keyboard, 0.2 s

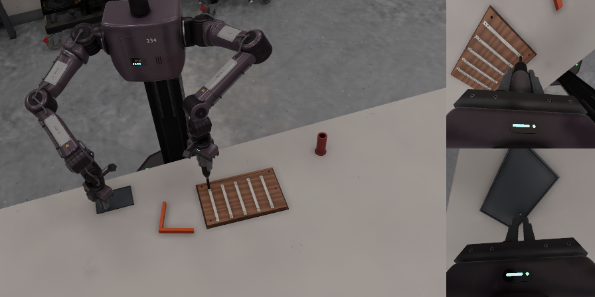R -568 1530 1095, 0 100 -1, 83 0 -56, 10. L -165 1400 1165, 0 100 -2, -79 1 62, 31. Base. Camera 2324, -5 75 66, 100 7 0

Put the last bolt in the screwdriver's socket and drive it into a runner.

R> d5 f3 w7 q1 L> x31
